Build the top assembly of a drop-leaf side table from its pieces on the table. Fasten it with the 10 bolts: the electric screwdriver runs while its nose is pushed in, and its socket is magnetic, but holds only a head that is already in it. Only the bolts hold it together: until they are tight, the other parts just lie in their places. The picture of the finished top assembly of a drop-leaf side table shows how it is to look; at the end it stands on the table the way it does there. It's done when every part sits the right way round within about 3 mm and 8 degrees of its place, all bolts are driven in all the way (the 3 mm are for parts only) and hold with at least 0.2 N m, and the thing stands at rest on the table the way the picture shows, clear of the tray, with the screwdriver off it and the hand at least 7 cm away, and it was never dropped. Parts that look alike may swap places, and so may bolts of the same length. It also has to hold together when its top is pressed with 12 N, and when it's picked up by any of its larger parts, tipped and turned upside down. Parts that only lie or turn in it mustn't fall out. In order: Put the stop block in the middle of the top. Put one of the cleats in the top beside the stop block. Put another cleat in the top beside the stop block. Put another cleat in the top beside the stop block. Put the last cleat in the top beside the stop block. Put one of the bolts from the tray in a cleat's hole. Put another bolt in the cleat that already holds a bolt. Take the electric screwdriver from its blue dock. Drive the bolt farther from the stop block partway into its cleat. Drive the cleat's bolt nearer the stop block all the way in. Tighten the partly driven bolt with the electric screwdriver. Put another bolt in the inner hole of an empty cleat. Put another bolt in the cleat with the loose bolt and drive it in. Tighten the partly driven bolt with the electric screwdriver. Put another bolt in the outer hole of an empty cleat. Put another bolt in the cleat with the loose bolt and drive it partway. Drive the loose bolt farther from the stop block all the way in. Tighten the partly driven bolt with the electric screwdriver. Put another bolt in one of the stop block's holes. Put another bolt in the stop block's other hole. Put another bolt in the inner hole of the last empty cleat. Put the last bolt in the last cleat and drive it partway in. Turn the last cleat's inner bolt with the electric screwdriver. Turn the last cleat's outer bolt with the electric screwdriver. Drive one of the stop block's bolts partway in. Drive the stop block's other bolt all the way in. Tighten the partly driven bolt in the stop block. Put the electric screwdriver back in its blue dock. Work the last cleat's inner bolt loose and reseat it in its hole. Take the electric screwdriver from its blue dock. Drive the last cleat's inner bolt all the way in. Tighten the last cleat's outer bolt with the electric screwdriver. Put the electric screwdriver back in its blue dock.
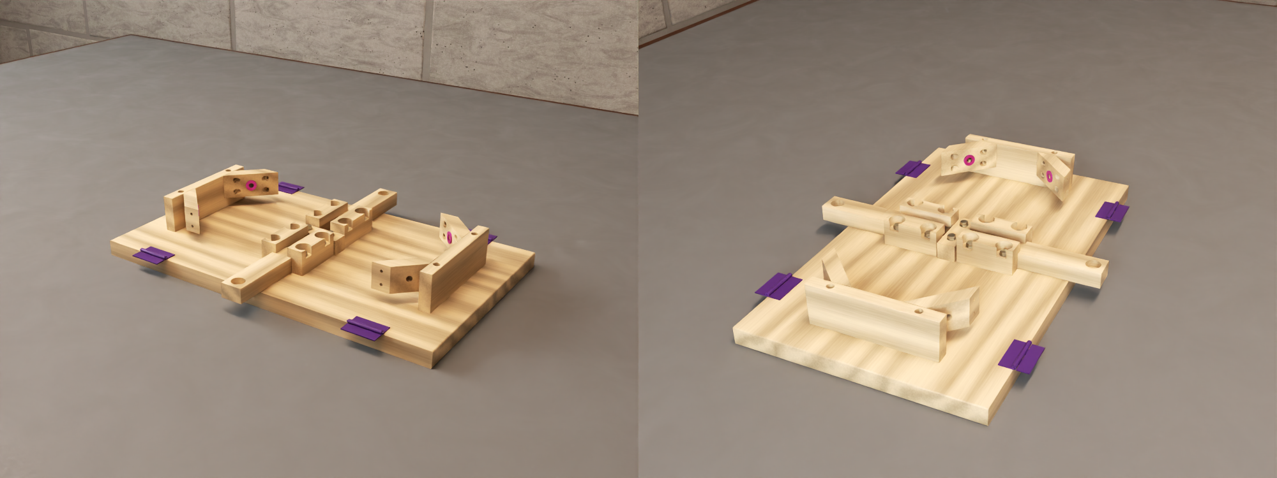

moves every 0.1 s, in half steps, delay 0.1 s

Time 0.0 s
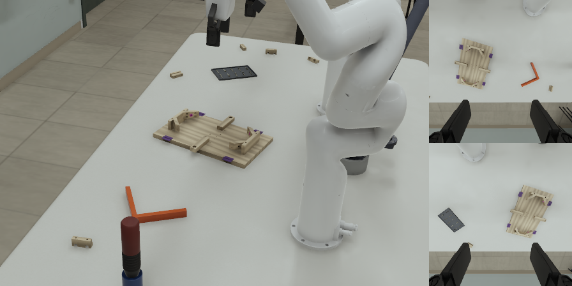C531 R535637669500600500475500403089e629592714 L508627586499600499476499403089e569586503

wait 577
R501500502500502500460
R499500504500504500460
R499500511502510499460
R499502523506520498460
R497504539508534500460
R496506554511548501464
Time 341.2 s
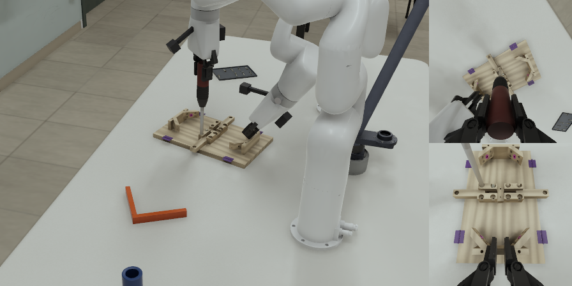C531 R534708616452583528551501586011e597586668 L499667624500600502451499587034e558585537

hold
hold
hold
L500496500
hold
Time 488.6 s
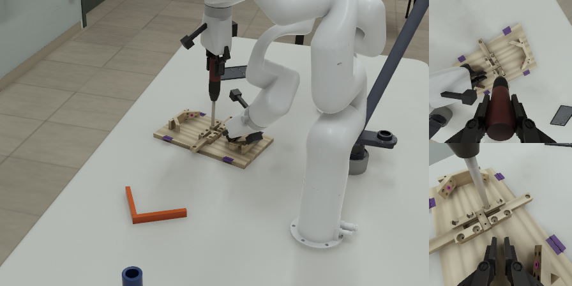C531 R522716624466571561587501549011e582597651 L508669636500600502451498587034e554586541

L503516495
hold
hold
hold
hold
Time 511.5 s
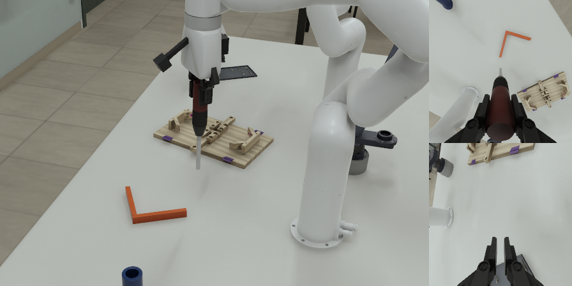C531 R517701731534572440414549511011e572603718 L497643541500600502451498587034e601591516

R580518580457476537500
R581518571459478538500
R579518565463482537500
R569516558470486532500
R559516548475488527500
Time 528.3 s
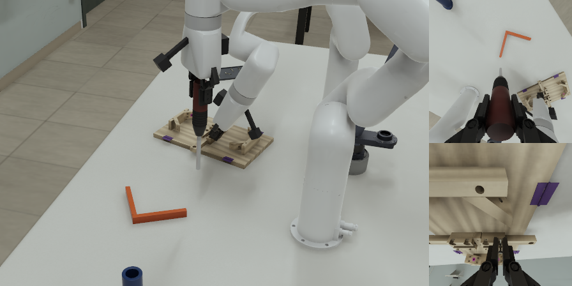C531 R510712618462589524447501415006e574593674 L498643541500600502451498587034e601591516

R500506500
R502504499
hold
R500502500
hold
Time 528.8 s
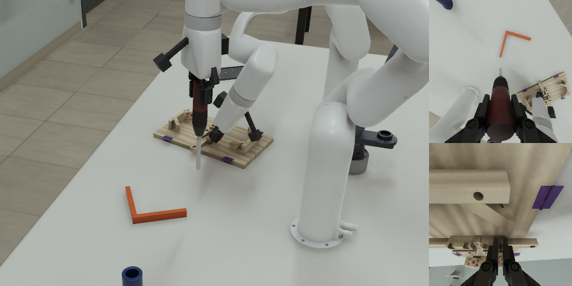C531 R510713618462589524447500415006e574593674 L498643541500600502451498587034e601591516

R500500500
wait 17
R500500500500500500514
R500500500500500500505
hold
hold
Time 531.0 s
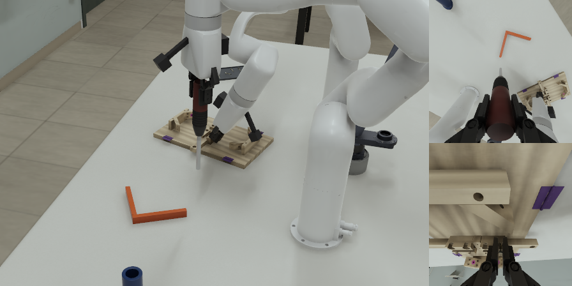C531 R510713618462589524447500415006e574593674 L498643541500600502451498587034e601591516

hold
hold
hold
hold
hold
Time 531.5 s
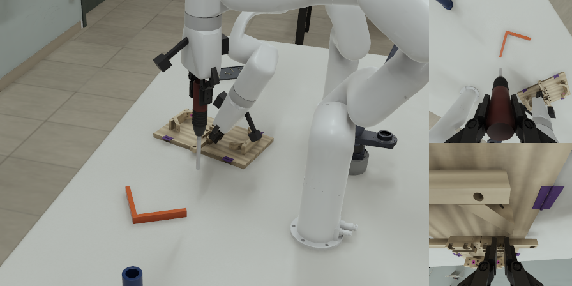C531 R510713618462589524447500415011e574593674 L498643541500600502451498587034e601591516

hold
hold
hold
hold
hold
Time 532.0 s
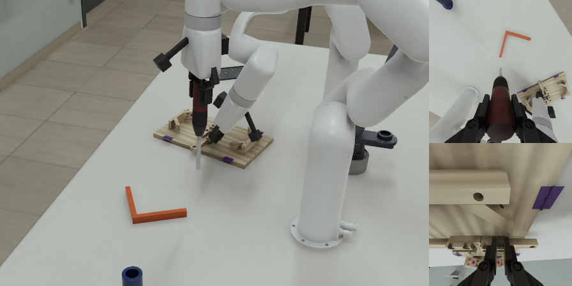C531 R510713618462589524447500415011e574593674 L498643541500600502451498587034e601591516

hold
hold
hold
hold
hold
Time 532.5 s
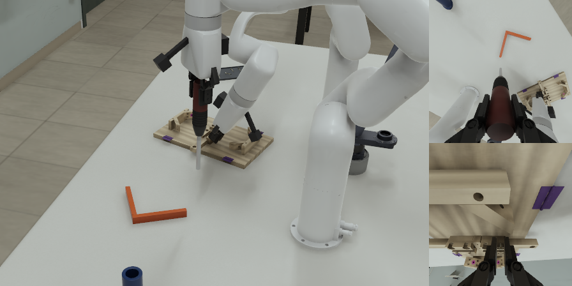C531 R510713618462589524447500415011e574593674 L498643541500600502451498587034e601591516

hold
hold
hold
hold
hold
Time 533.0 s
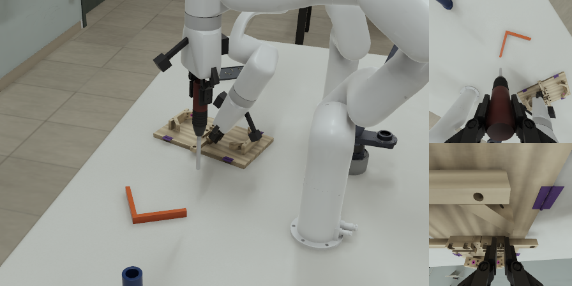C531 R510713618462589524447500415011e574593674 L498643541500600502451498587034e601591516

hold
hold
hold
hold
hold
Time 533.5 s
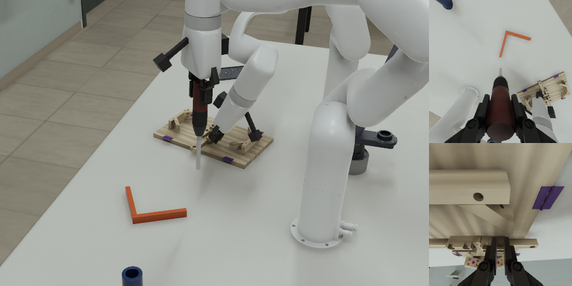C531 R510713618462589524447500415011e574593674 L498643541500600502451498587034e601591516

hold
hold
hold
hold
hold
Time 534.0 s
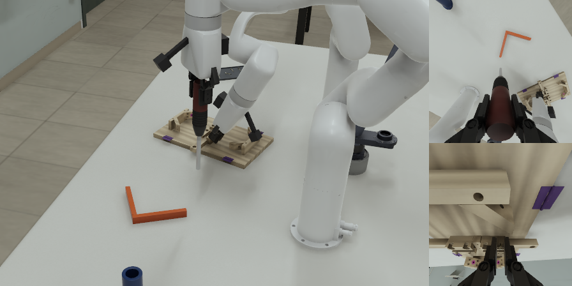C531 R510713618462589524447500415011e574593674 L498643541500600502451498587034e601591516

hold
hold
hold
hold
hold
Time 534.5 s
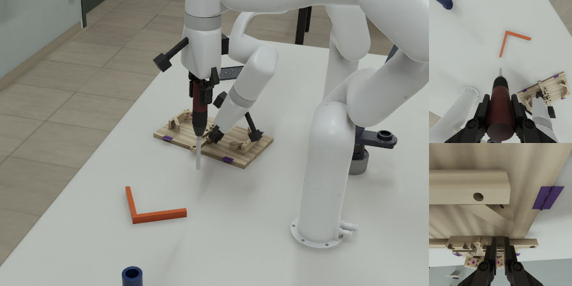C531 R510713618462589524447500415011e574593674 L498643541500600502451498587034e601591516

hold
hold
hold
hold
hold
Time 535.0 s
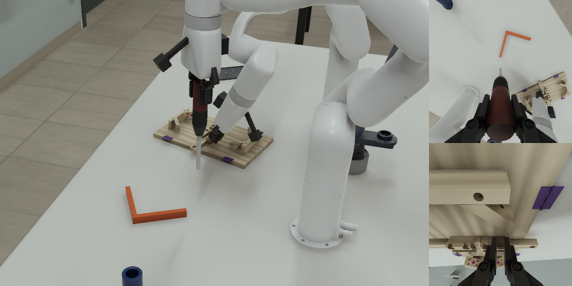C531 R510713618462589524447500415011e574593674 L498643541500600502451498587034e601591516

hold
hold
hold
hold
hold
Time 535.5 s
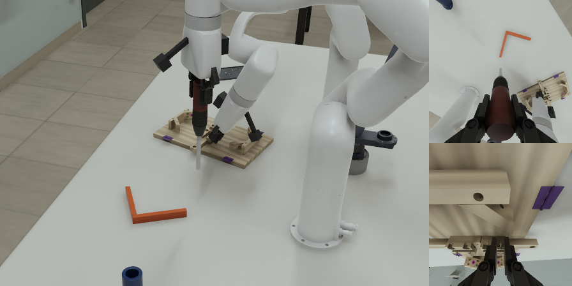C531 R510713618462589524447500415011e574593674 L498643541500600502451498587034e601591516

hold
hold
hold
hold
hold
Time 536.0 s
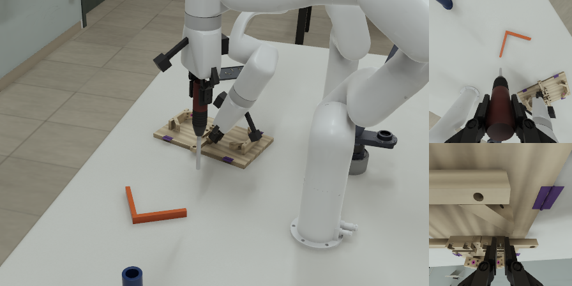C531 R510713618462589524447500415011e574593674 L498643541500600502451498587034e601591516

hold
hold
hold
hold
hold
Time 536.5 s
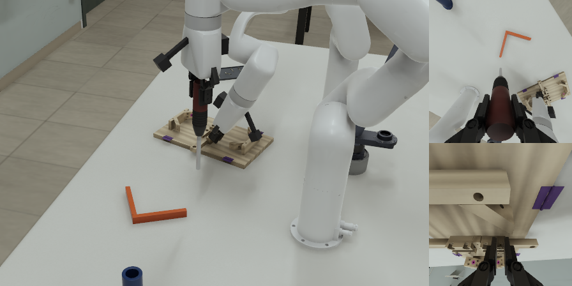C531 R510713618462589524447500415011e574593674 L497643541500600502451498587034e601591516

hold
hold
hold
hold
hold
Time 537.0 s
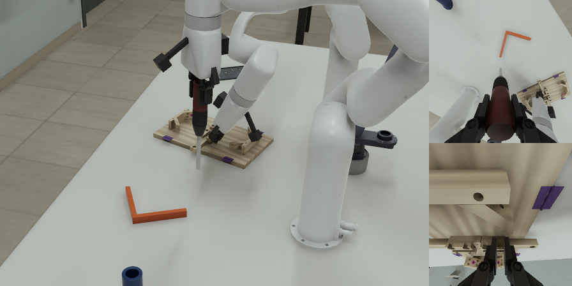C531 R510713618462589524447500415011e574593674 L497643541500600502451498587034e601591516

hold
hold
R500498500
R500494500
R500484500
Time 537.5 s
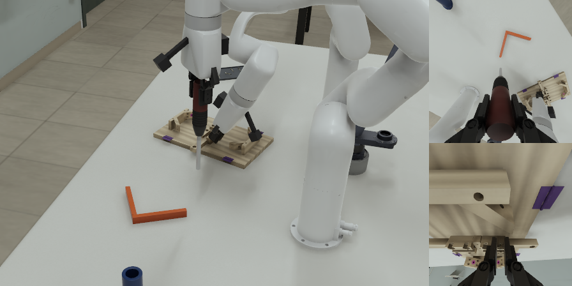C531 R510713618462589524447500415011e574593674 L498643541500600502451498587034e601591516

R501470502
R500460506499500498500
R500464515498502494500
R503472529496506489500
R505472551493510479500
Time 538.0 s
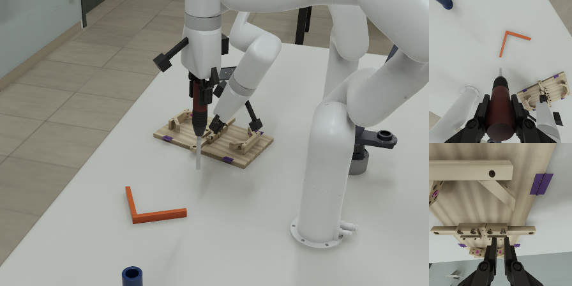C531 R511704622467591523446502416011e582589676 L497643541500600502451498587034e601591516

R507468575489514472500
R508468594487516466500
R510470599484516463500
R509466610484518463500
R511468608483518466500
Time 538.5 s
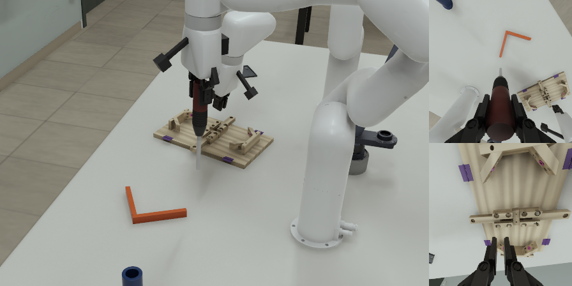C531 R513695646497599514436509423011e598584678 L497643541500600502451498587034e601591516

R512472612481518466500
R513480609482518468500
R512484612480518471500
R512490612481518472500
R513496613481518474500
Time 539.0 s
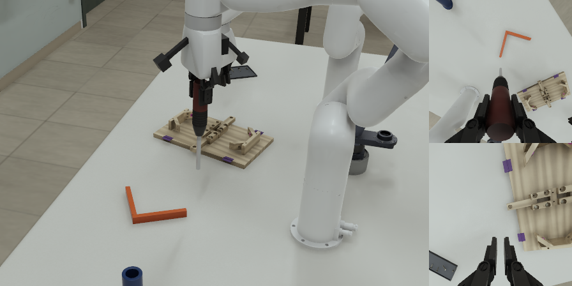C531 R516691672521598497428513431011e599584681 L498643541500600502451498587034e601591516

R512500612480518477500
R510504612479518479500
R512506612477518480500
R512506612478518482500
R512508612476516484500
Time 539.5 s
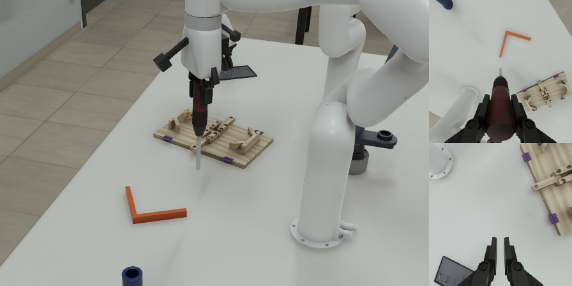C531 R519692700535590474421514441011e589586694 L498643541500600502451498587034e601591516

R509512610475516487500e460530580
R510518612475518487500
R511522608474518489500
R511524603472516492500
R515530607472518492500
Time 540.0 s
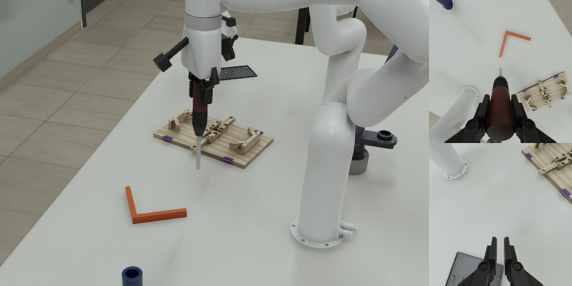C531 R523697732537575446413508452011e580597715 L498643541500600502451498587034e601591516

R513534603472518492500
R515536600471518494500
R513536594472516496500
R509532583474514498500
R505528561479510498500
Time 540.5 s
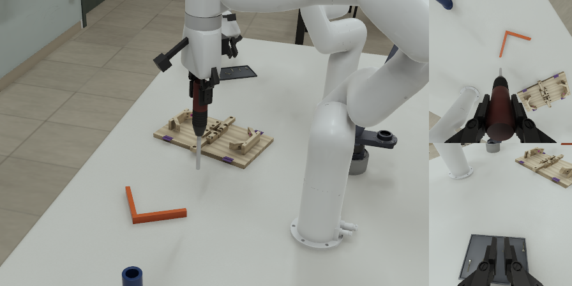C531 R526705756530559425407501464011e574619737 L498643541500600502451498587034e601591516

R502528541487508498500
R498530521493504498500
R496532508
R499532504
R498522501
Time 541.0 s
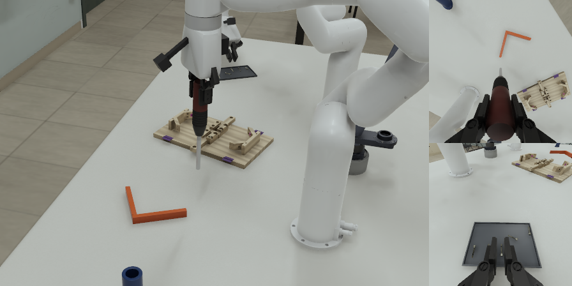C531 R526712760529554421406500466011e573632743 L497643541500600502451498587034e601591516

R498510501
hold
hold
R498500501
hold
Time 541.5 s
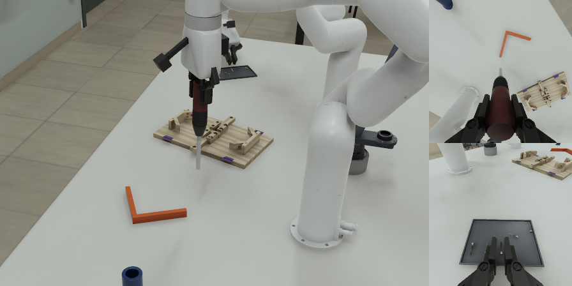C531 R526714760529555421406500466011e572633743 L498643541500600502451498587034e601591516

hold
hold
hold
hold
hold
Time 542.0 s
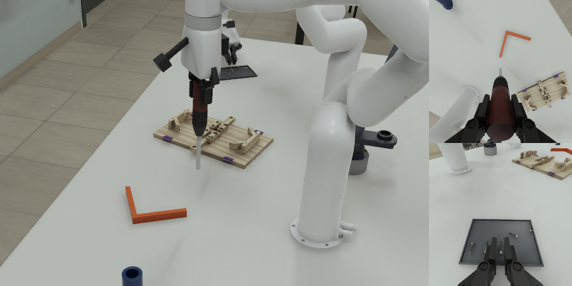C531 R526714760529555421406500466011e572633743 L498643541500600502451498587034e601591516

hold
hold
hold
hold
hold
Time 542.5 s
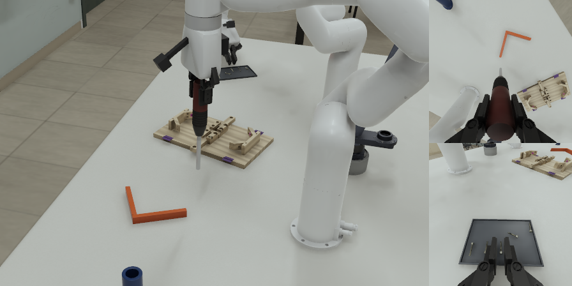C531 R526714760529555421406500466011e572633743 L498643541500600502451498587034e601591516

hold
hold
hold
hold
hold
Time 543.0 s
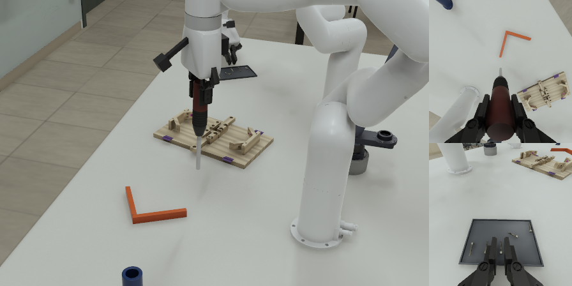C531 R526714760529555421406500466011e572633743 L498643541500600502451498587034e601591516

R500502500
R501506497
R501512497498500501500
R499516498
R500518500
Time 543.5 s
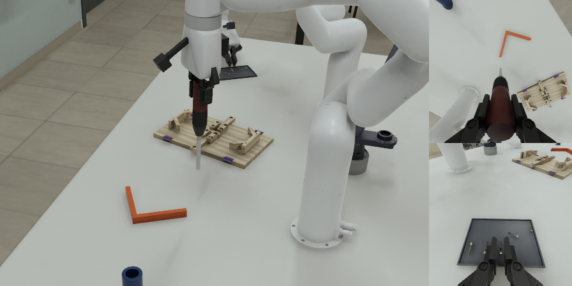C531 R526716760529554421406500466011e572634744 L498643541500600502451498587034e601591516

R499516498
R499512498
hold
R498502501
R498500501500500500494
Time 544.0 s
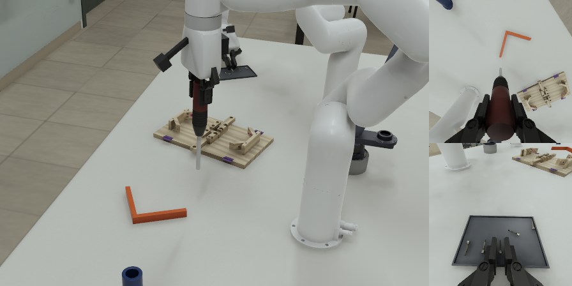C531 R526718760529554421406500466011e572636744 L498643541500600502451498587034e601591516

R500500500500500500489
hold
hold
hold
hold
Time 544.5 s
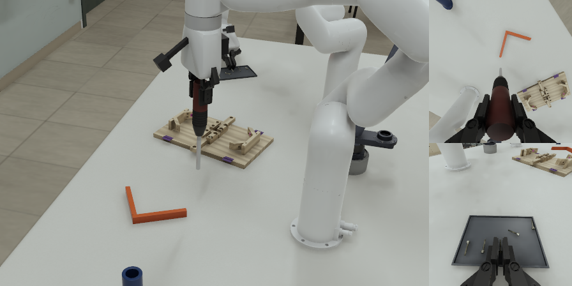C531 R526718760529554421406500466006e572636744 L498643541500600502451498587034e601591516

hold
hold
hold
hold
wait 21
R500494500
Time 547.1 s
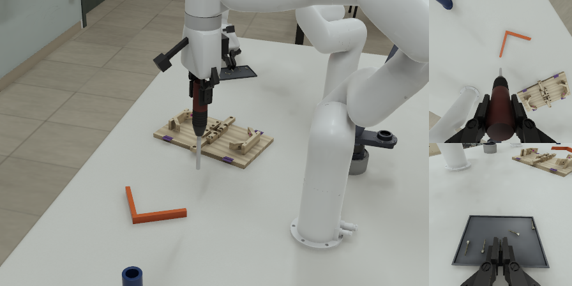C531 R526718760529554421406500466006e572636744 L497643541500600502451498587034e601591516

R498484501
R498466501
R497454499
R496454493503500501500
R490462482506498505500
